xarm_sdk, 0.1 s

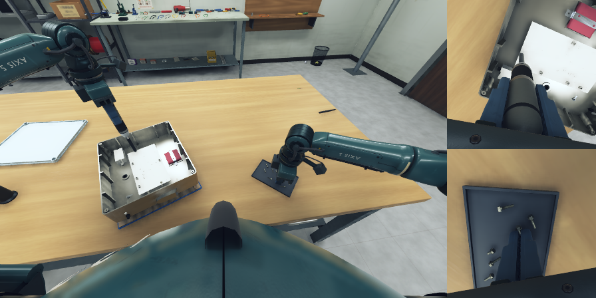R 411 -199 15, 0 0 -100, -95 31 0, 2. L 519 342 209, 0 1 -100, -76 -65 -1, 29. Base. Head 0 48. Camera 108 0 519, 67 0 -74, 0 -100 0
right.set_servo_cartesian([411.0, -198.8, 15.0, -179.9, 0.0, -108.3])
right.set_gripper_position(13)
left.set_servo_cartesian([519.0, 341.6, 209.4, -179.7, 0.2, -49.7])
left.set_gripper_position(227)
base.move(0.0, 0.0, 0.0)
head.move(0.0, 48.0)

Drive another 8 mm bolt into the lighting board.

right.set_servo_cartesian([411.2, -199.2, 13.0, -179.9, 0.0, -108.3])
right.set_gripper_position(0)
left.set_servo_cartesian([520.2, 340.5, 208.3, -179.8, -0.6, -49.7])
left.set_gripper_position(121)
base.move(-0.1, 0.1, 0.0)
